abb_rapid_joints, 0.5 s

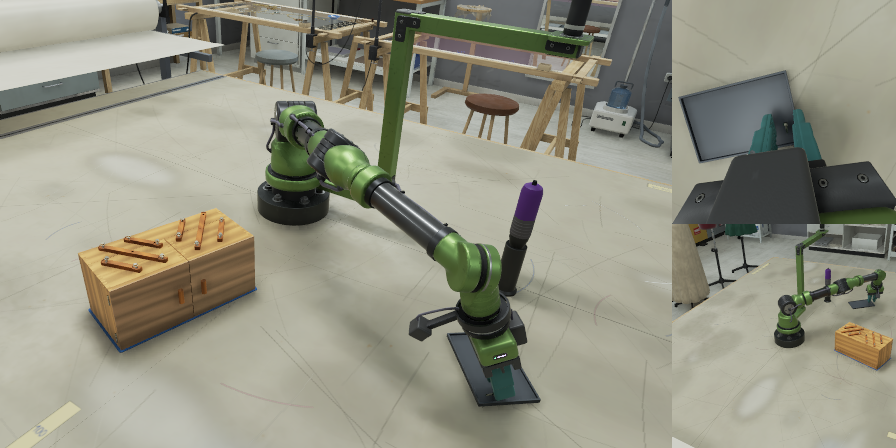R joints -43 79 54 32 -58 84 -86, 293 573 793, -22 31 -93, 81 58 0, 23. Camera 879 607 1348, -75 -42 -51, -52 85 6
MoveAbsJ [-43.1,78.6,54.0,31.9,-58.0,84.0,-85.9], vmax, fine, tool0;
g_MoveTo 23.0;

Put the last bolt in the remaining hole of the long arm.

MoveAbsJ [-43.3,79.1,54.0,30.9,-58.0,84.8,-87.8], vmax, fine, tool0;
g_MoveTo 19.0;
